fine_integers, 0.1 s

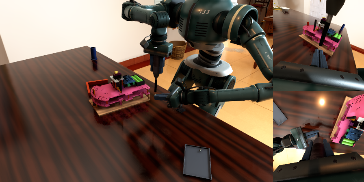R 434 84 240, 0 0 -100, 34 -94 0, 31. L 432 95 102, 33 -89 -31, -94 -35 0, 2. Base. Camera 1024 696 634, -53 -68 -51, -79 62 0
43412,8360,23952,-30907,-5474,-73,3139,43238,9522,10247,17378,-12034,12546,164,0,0,0

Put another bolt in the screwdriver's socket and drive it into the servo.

43403,8357,24026,-30907,-5471,-84,24,43224,9530,10239,17383,-12037,12544,0,0,-1,0
